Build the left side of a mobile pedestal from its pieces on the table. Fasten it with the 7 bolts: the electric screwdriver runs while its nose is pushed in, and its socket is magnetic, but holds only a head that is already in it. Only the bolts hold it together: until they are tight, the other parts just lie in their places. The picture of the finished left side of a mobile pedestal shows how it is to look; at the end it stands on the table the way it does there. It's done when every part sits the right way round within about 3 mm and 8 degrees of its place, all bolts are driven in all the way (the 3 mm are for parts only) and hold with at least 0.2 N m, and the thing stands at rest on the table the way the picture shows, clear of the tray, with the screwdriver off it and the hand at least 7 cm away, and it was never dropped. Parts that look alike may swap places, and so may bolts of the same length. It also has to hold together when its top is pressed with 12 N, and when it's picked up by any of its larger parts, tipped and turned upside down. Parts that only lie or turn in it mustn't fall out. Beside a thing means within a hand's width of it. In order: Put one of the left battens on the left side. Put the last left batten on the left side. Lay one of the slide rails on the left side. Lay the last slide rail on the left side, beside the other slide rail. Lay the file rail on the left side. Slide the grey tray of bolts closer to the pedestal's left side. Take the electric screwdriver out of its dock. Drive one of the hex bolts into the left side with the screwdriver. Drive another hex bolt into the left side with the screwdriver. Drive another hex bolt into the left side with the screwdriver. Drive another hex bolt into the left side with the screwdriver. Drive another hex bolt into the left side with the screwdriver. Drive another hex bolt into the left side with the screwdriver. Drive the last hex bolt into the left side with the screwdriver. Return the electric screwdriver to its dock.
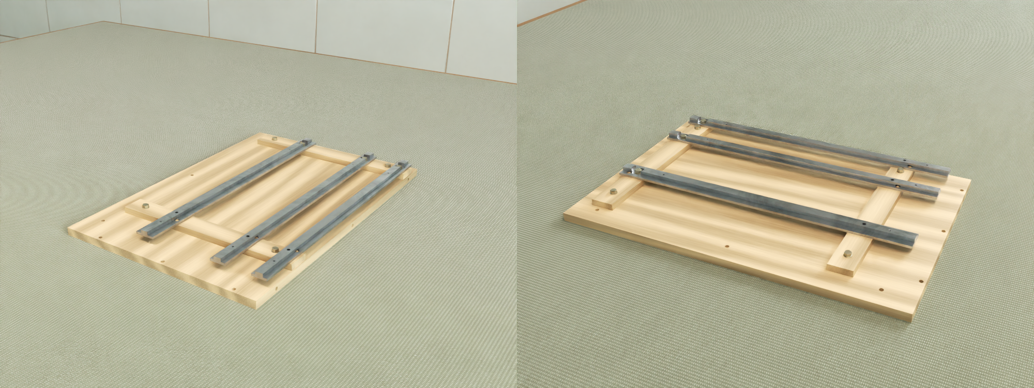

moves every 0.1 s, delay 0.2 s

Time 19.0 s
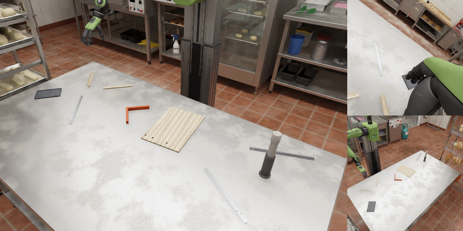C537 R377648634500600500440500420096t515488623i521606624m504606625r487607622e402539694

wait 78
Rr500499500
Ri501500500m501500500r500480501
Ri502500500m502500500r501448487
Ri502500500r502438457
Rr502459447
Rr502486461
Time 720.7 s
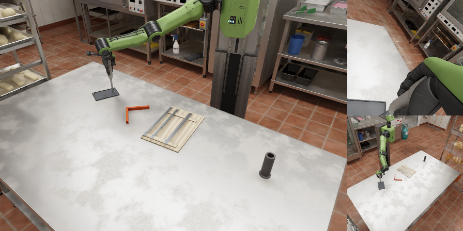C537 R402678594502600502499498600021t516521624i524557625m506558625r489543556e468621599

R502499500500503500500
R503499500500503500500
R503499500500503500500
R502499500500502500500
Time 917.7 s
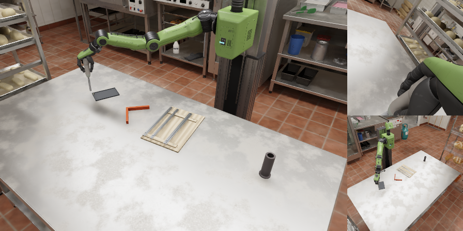C537 R369673587492600503400492500022t515520624i523557625m505557625r489544557e465641614

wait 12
Rt498520495
hold
Ri498491496
Rm501494497
Ri498492497
hold
Ri499492497
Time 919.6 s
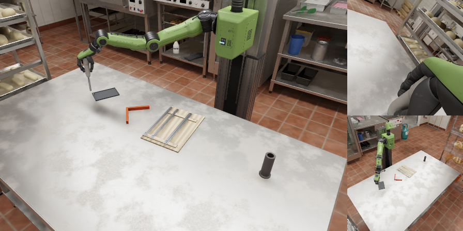C537 R369673587492600503400492500022t515520624i523557625m507557625r489544557e465641614

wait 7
R506502497500501500500
R512506493500502500500
R513509492
R509508495500501500500
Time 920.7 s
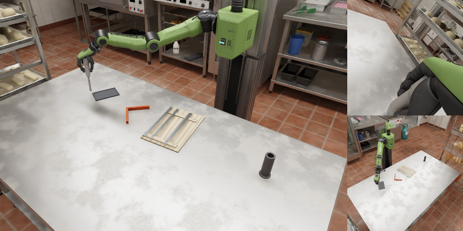C537 R371674587492600503400492501022t515520624i524556625m507557625r489544557e466644614

R505506498
R502505499t499521496
R501502498
R503500496
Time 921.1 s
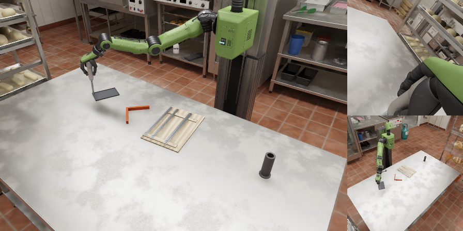C537 R374678585492600503400492502022t515520624i524556625m507557625r489544557e467648615

R506500493500499499500
R508500491
R510500491
R511500492
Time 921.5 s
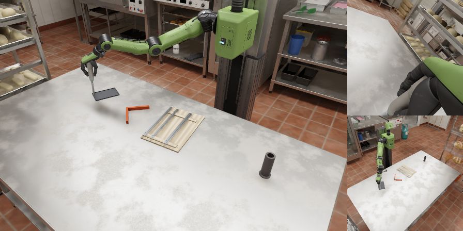C537 R375678583492600503400492501022t515520624i524556625m507557625r489544557e468649614

R511500493
R511500493500500500500
R510500494
R508499495
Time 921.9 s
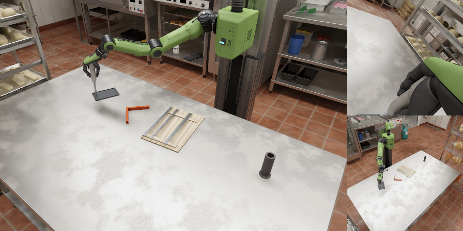C537 R380678580492600503400492501022t515520624i524556625m507557625r489544557e470653615

R505499497t500521495m499493497
R503498498
R501495499500499500500
R501492499
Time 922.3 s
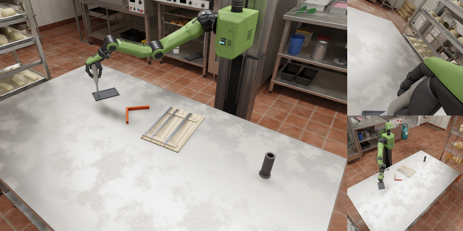C537 R383678578492600503400492501022t515520624i524556625m507557625r489544557e471655615

R497490501500500500500
R493491505
R490491508500501500500
R490491509
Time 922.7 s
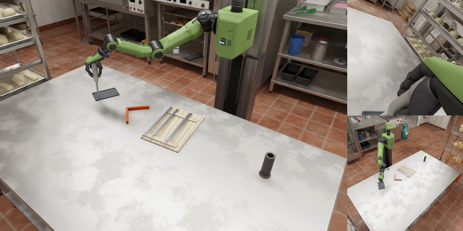C537 R382675578492600503400492500022t515520624i524556625m506557625r489544557e470653614

R493492506500501500500
hold
hold
hold
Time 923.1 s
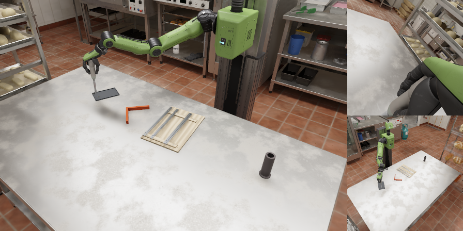C537 R378673581492600503400492502022t515520624i524556625m506557625r489544557e468649614

hold
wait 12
R502502496500499500500
R504507489500497500500
R505511487500496500500
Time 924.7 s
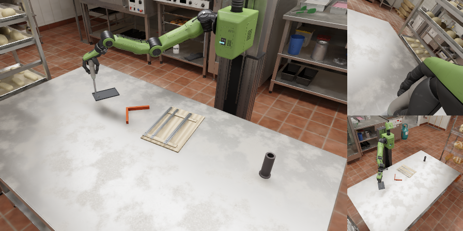C537 R378673581492600503400492501022t515520624i524556625m506557625r489544557e468650614

R504512490
R503509496
R504504499
R504500501
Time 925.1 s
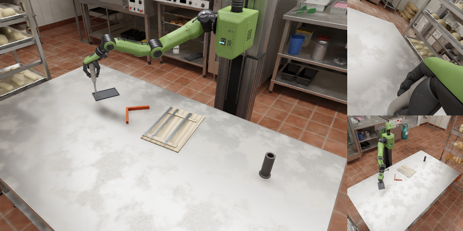C537 R380678577492600503400492498022t515520624i524556625m506557625r489544557e470652613

R505499502500501500500
R505499503500502500500
R505499503500502500500
R505499504500502500500
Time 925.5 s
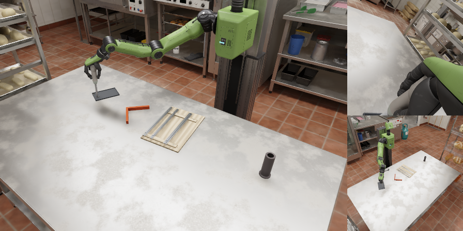C537 R382679577492600503400492499022t515520624i524556625m506557625r489544557e471654614

R505499504500502500500
R505498504500502500500
R504498505500502500500
R504498505500503500500
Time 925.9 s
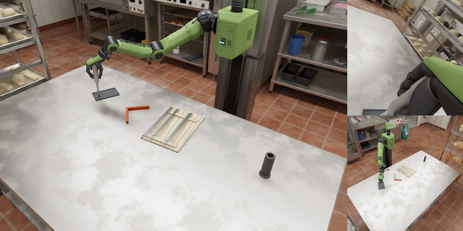C537 R383679579492600503400492502022t515520624i524556625m506557625r489544557e471656616

R503498505500503500500
R503498505500503500500
R502499506500503500500
R502499506
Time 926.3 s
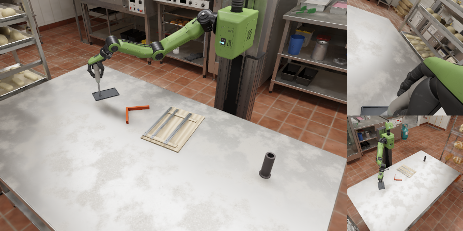C537 R385679581492600503400492505022t515520624i524556625m506557625r489544557e471657618

R501499506500502500500
R500499506500503500500
R500499506500503500500
R500498507500503500500
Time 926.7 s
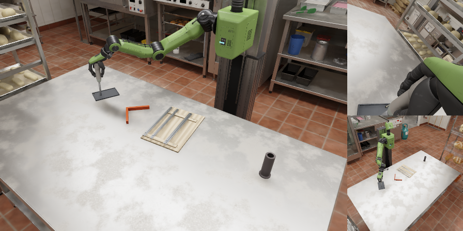C537 R385679584492600503401492509022t515520624i524556625m506557625r489544557e471658620

R499498507
R499497504500501500500
R501495500
R498490500
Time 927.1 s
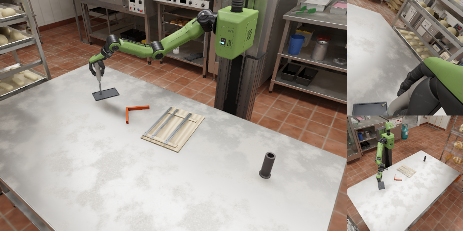C537 R385679586492600504401492512022t515520624i524556625m506557625r489544557e471658621

R492487503
R488486507
R488488508
R491491506
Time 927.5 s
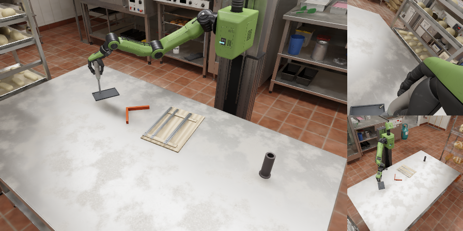C537 R382675587492600504401492512022t515520624i524556625m506557625r489544557e469654620

R496495503
hold
hold
hold
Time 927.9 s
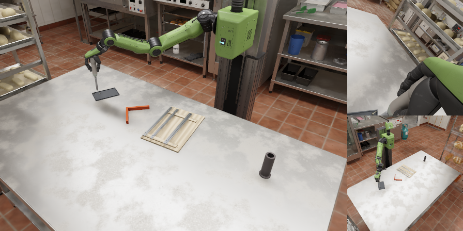C537 R379673589492600504401492512022t515520624i524556625m506557625r489544557e468651619

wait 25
R501501500500501500500t500521495
R502509501
R503515502500502500500
R503514501
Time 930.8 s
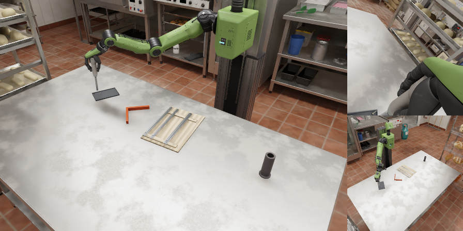C537 R379674589492600503401492513022t516520624i524557625m506557625r489544557e469652620

R503508499
R504502498
R506499498
R506498499500501500500
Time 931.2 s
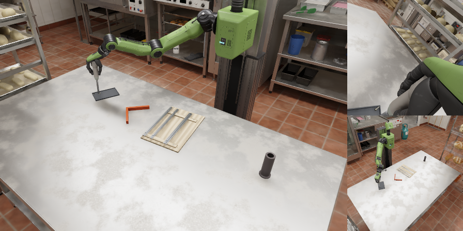C537 R381679589492600503401492514022t516520624i524557625m506557625r489544557e470655621

R505497499
R502492500
R499488500
R496485501500499500500
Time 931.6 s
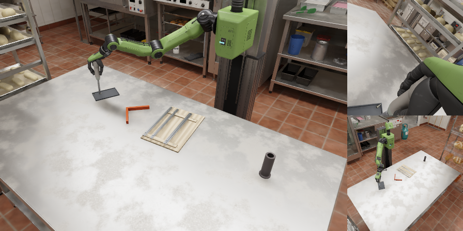C537 R382678589492600503401492515022t516520624i524557625m506557625r489544557e470656621

R494486501
R496491500500499500500
R499496500
hold
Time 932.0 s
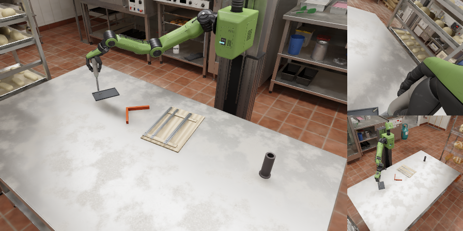C537 R380673589492600503401492514022t516520624i524557625m506557625r489544557e469652620

hold
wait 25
R506502498m500494498
R512506495
R512509495
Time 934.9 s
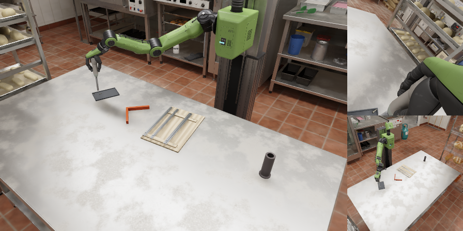C537 R380673589492600503401492514022t516520624i524557625m506557625r489544557e469653620

R507508497
R503506498
R501503498500499500500
R500501496
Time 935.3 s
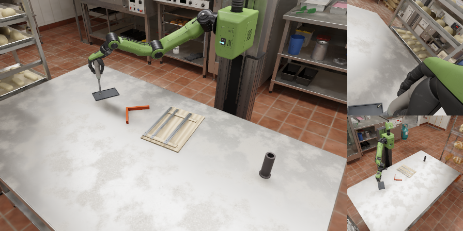C537 R384677588492600504401492514022t516520624i524557625m507557625r489544557e471657621

R500500493500498500500
R500499490500497499500
R499499487500496499500m499493497
R499500486499496500500
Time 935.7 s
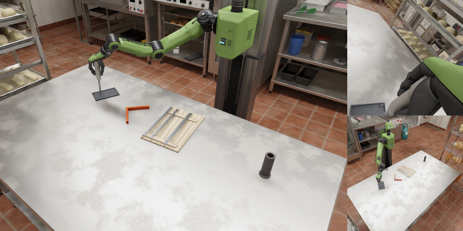C537 R384678586492600503401492512022t516520624i524557625m507557625r489544557e471657620

R500499486499496501500
R500499485499496500500
R499499484499495500500
R499499485499496500500
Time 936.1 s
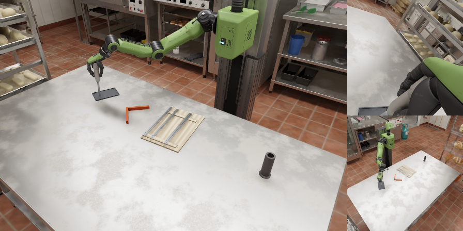C537 R384678580492600502400492506022t516520624i524557625m506557625r489544557e471656616

R499499487499496500500
R499499490
R498499493499498500500
R498497497
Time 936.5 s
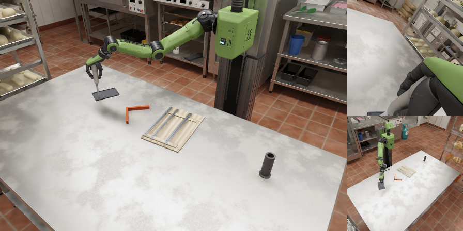C537 R383678575492600501400492500022t516520624i524557625m506557625r489544557e471654613

R500496499
R500493500
R500491500500499500500
R497490500501498500500
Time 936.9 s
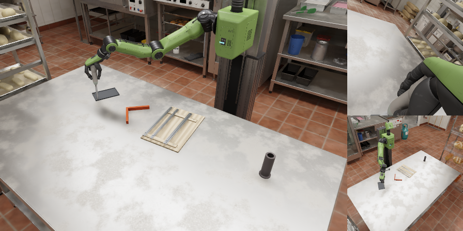C537 R383677573492600500400492499022t516520624i524557625m506557625r489544557e471653612

R494492500502496501500
R492492499503495501500
R492492499503495500500
R494492498502496500500
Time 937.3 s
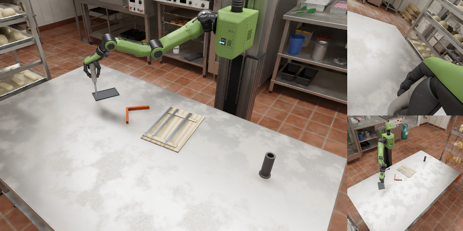C537 R381674573492600502400492495022t516520624i524557625m506557625r489544557e469650610

R498496499
hold
hold
hold
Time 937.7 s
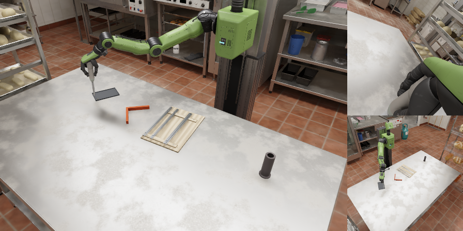C537 R379672573492600504401492490022t516520624i524557625m506557625r489544557e469647609

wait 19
Rm500493496
hold
hold
Rm500493497
hold
hold
R501496500
R500492500
R500486501
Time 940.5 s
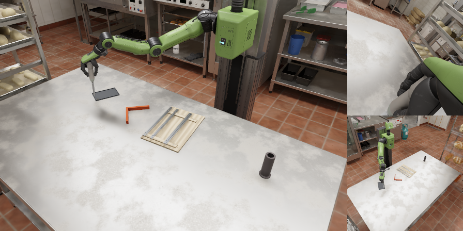C537 R379672573492600504401492490022t516520624i524557625m507557625r489544557e469648609

R501481501
R501478500499500500500
R501480500
R501486500
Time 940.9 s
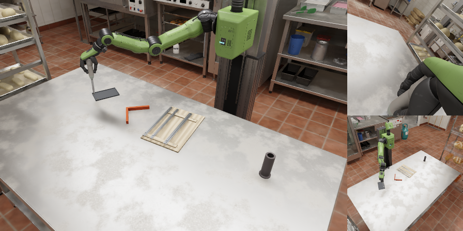C537 R379666573492600503401492490022t516520624i524557625m507557625r489544557e468645609

R501493500
hold
hold
hold
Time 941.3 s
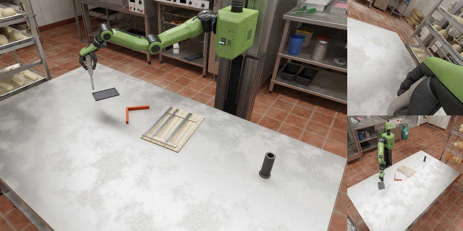C537 R379662573492600503401492490022t516520624i524557625m507557625r489544557e467643608

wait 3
R501498499 B500500503
R503498493500498500500 B500500514
R507499479499495500500 B500500531
R513499462498493500500 B500500549
R519499453497491499500 B500500561
R520499458498492499500 B500500566
